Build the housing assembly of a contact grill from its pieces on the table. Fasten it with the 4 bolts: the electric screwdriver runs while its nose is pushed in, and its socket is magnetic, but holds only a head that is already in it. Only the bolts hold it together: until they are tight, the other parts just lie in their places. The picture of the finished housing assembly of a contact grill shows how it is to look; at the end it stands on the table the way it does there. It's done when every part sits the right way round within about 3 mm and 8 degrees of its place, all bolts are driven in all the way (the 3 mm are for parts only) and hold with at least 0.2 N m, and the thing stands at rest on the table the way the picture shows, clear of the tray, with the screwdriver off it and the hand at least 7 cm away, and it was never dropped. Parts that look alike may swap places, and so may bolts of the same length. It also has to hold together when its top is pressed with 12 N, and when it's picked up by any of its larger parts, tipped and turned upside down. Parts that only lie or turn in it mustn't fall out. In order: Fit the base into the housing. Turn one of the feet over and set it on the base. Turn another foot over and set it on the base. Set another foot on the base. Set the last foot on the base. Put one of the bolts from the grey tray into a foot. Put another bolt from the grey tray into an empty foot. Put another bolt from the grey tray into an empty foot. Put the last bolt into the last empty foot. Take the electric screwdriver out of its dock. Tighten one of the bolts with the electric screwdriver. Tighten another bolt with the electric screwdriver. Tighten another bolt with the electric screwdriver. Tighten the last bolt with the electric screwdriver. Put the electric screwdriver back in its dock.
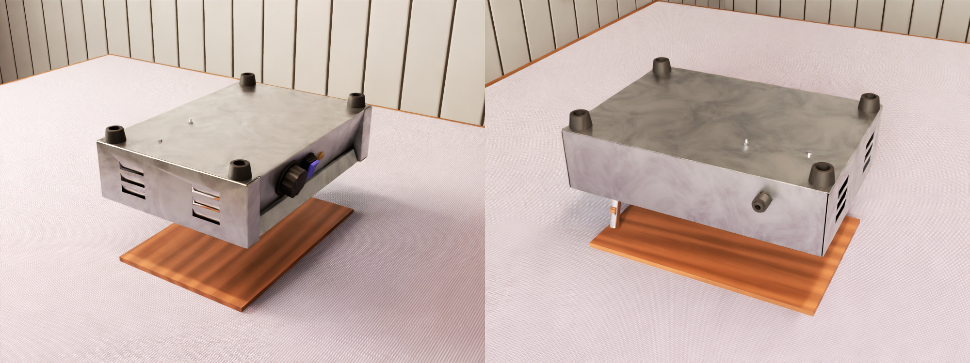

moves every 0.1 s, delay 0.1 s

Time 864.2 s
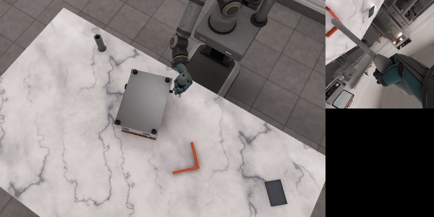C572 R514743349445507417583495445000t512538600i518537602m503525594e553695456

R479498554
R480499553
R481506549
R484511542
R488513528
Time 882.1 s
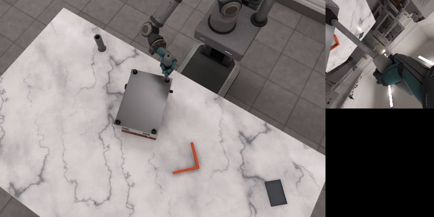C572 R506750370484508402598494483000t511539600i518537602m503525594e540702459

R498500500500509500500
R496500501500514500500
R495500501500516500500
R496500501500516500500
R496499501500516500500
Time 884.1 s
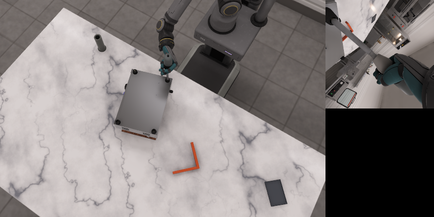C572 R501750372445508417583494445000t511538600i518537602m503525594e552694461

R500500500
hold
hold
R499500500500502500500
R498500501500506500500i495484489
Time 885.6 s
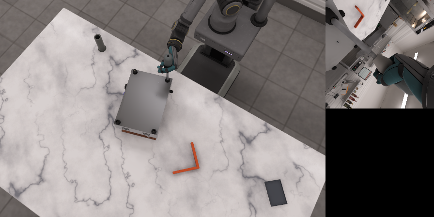C572 R498751375417508445555494416000t511538600i518536601m503525594e564690459

R501500498500493500500
R501500498500487500500t505512495
R501500497500485500500
R502500497500484500500
R502500497500484500500
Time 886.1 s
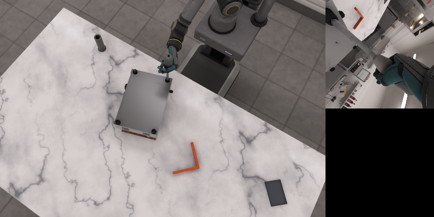C572 R499750374420508441559495420000t511539600i518536601m503525594e563690459

R502500497500484500500m499496496
R502500497500484500500i495484489
R502499497500485500500
R502500498500487500500
R501500499500491500500
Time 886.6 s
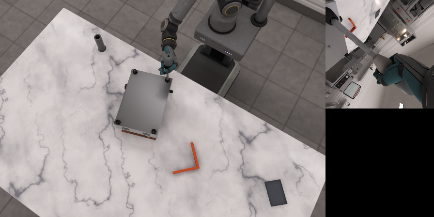C572 R501751372439508421579495439000t511539600i518536601m503525594e556693459

hold
hold
Rm499497497
hold
hold
hold
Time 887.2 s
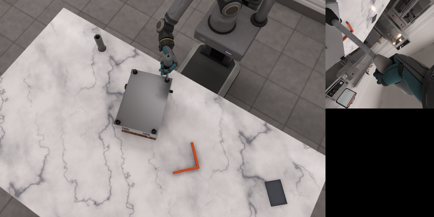C572 R501751372445507417583495445000t511539600i518536601m503525594e553694459

hold
hold
Re504499492
Rm500497498
hold
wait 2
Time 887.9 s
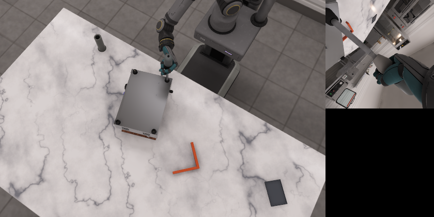C572 R501751372445507416583495445000t511539600i518536601m503525594e554694457

Rm499496497
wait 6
Ri495484490
hold
hold
Ri496485491
hold
hold
Ri496484490
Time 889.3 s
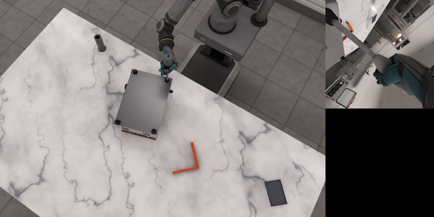C572 R501751372445507417583495445000t511538600i518537602m503525594e554694457

hold
R500499500
hold
R501498500
R502499501
R502499502
R502499502i496484489
R502499502
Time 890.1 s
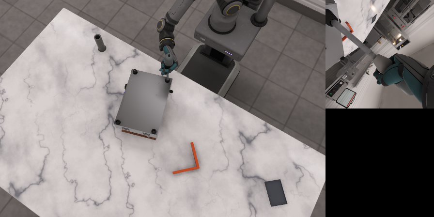C572 R502751372445507417583495445000t511538600i518537602m503525594e555694457

R503499501501500499500
Ri495484489
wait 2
Ri496486491
Rt504512495
hold
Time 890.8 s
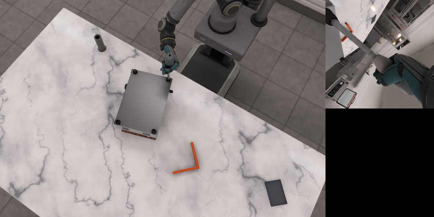C572 R503750372445508417583495445000t511538600i518536601m503525594e556693458

Ri495484490
hold
Ri496485490
Ri496485491
hold
Ri496485490
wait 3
Ri496484490
hold
Ri496485490
Ri496485490
hold
hold
R500500501
hold
R500501501
hold
hold
R500500500
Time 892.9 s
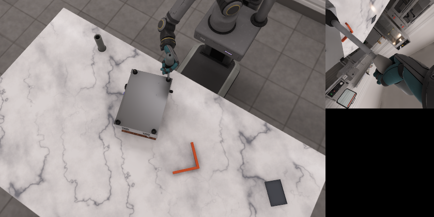C572 R503751373445508417583495445000t511538600i518536601m503525594e555693458

R500501500
hold
R500499500
hold
hold
R499499500
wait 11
R500498500
hold
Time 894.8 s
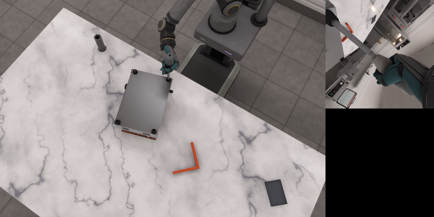C572 R503751373445508417583495445000t511538600i518536601m503525594e555693458

R500499499
hold
R499501500
R499501500
hold
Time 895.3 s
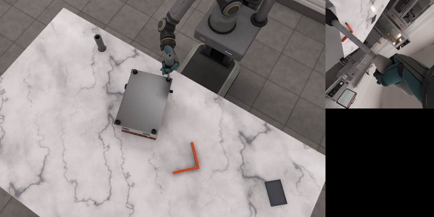C572 R503751372445508417583495445000t511538600i518536601m503525594e555693458

R500500500i496486491
R500501500
hold
hold
R500499500
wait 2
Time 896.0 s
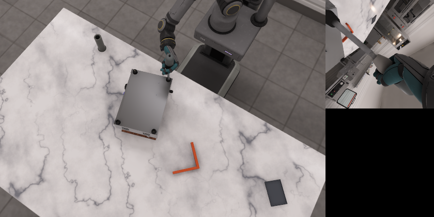C572 R503752372445508417583495445000t511538600i518536601m503525594e555693457

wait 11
R500500500
R500501500m499496496
R499502499
R499502499
R499503499m500497497
R499504500
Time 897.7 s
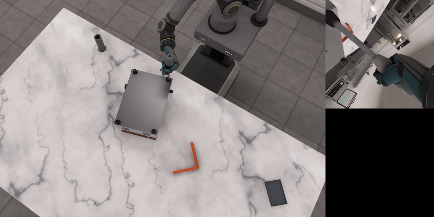C572 R503752372445508417583495445000t511538600i518536601m503524593e554694457

R499504500
Rm499497498
Ri496487492
R500503499
hold
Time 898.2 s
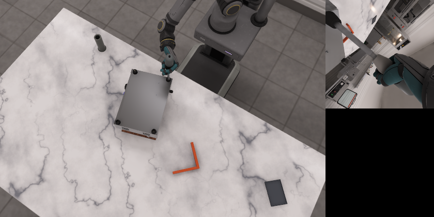C572 R503752372445509417583495445000t511538600i518536601m503525594e554694457

R499504500
hold
hold
hold
hold
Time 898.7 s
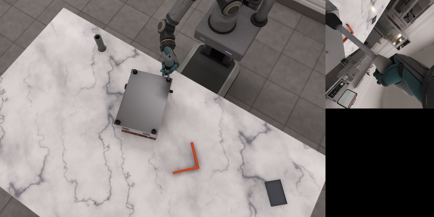C572 R503753372446509417583495445000t511538600i518536601m503525594e554694457

hold
R499504500
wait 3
R499504500
hold
hold
R499505500
hold
R499500499500500500500
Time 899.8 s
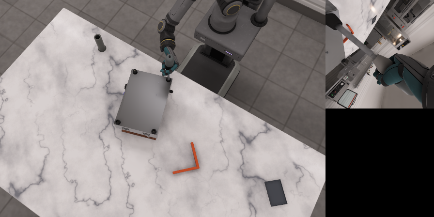C572 R503753372446509417583495445000t511538600i518536601m503525594e554694457

R499500500
hold
hold
hold
hold
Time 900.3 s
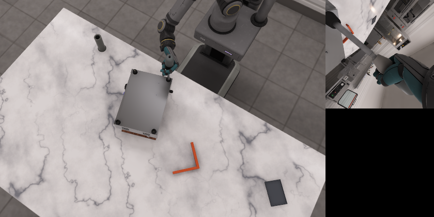C572 R503752372446510417583495445000t511538600i518536601m503525594e554694457

hold
hold
hold
hold
hold
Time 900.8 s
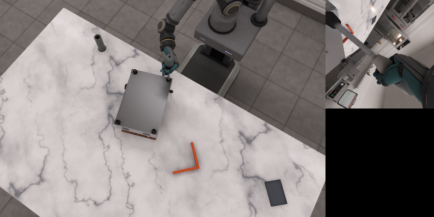C572 R503752372446509417583495445000t511538600i518536601m503525594e554694457

hold
hold
R499502500499501501500
R499501501
R499500501
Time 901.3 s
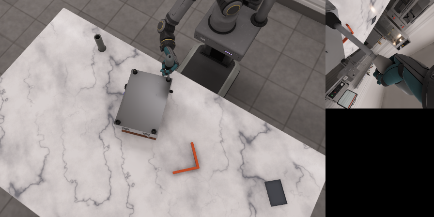C572 R503752372446509417583495445000t511538600i518536601m503525594e554694457

R499499500
R499499500499500500500
R499499500
R500499500
hold
R500499500
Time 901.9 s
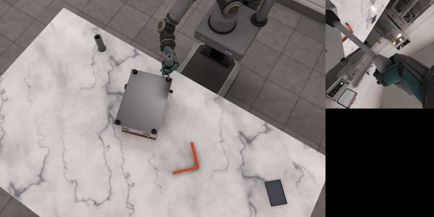C572 R503752372445508417583494445000t511538600i518536601m503525594e555694457

Rm500497498
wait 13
Rm499497497
hold
hold
hold
hold
hold
Rm500497498
hold
hold
hold
hold
R499500500
hold
R500501500
R500501500
R500499500
hold
hold
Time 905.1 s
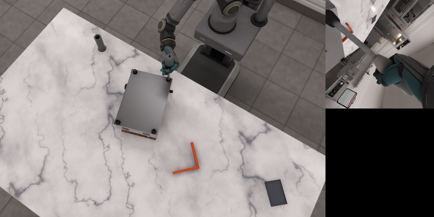C572 R503752372445508417583494445000t511538600i518536601m503525594e555694457

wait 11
R499500500
R499501500
R499502500
R500503499
R500504499
R499504499
R499504499
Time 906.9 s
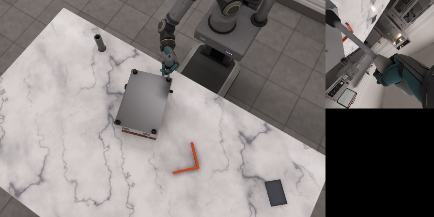C572 R503752372445508417583494445000t511539600i518536601m503525594e554694457

R499504499t505512496
hold
hold
R499503500
R499504500
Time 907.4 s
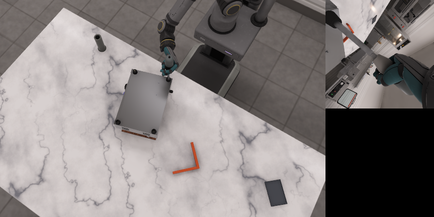C572 R503753372445508417583495445000t511538600i518536601m503525594e554694457

hold
hold
hold
hold
hold
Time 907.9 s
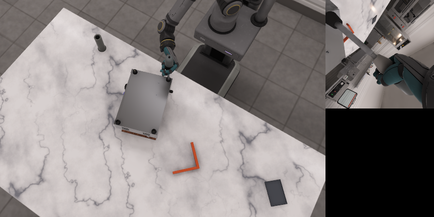C572 R503753372445508417583495445000t511538600i518536601m503525594e554694457

R499504500
hold
hold
hold
hold
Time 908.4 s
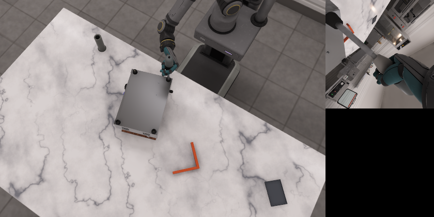C572 R503753372445508417583495445000t511538600i518536601m503525594e553694457

R500504500
hold
hold
hold
hold
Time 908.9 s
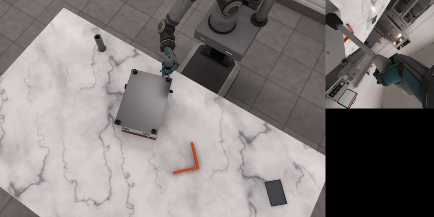C572 R503753372445508417583495445000t511538600i518536601m503525594e553694457

R499504499
hold
hold
hold
R500504500
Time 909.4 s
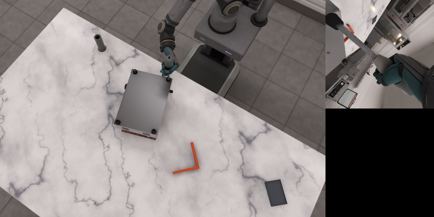C572 R503754372445509417583495445000t511538600i518536601m503525594e553694457

hold
hold
R499504499
hold
Rt505513495
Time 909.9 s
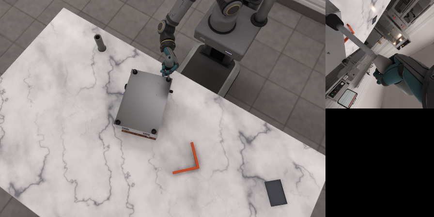C572 R503754372445509417583495445000t511538600i518536601m503525594e553694457

R499504500
hold
R499504500
Rt505512495
hold
